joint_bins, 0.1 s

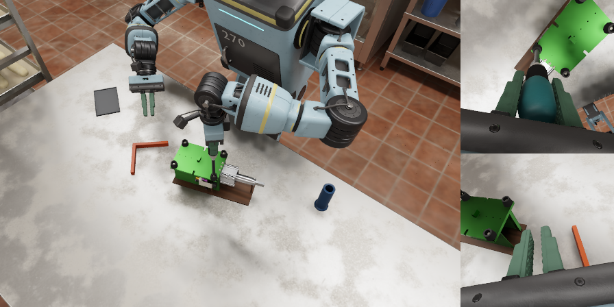R joints 38 50 -36 133 42 -51 15, 447 -139 201, 60 59 -54, 70 -71 0, 12. L joints 111 37 -85 105 93 -95 24, 466 157 285, 0 -1 -100, -70 -72 0, 34. Torso joints 466. Base. Camera 914 551 1074, -47 -35 -81, -62 79 2

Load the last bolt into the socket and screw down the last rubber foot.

128 128 128 128 128 128 128 27 128 129 128 129 128 128 128 1 128 128 128 128
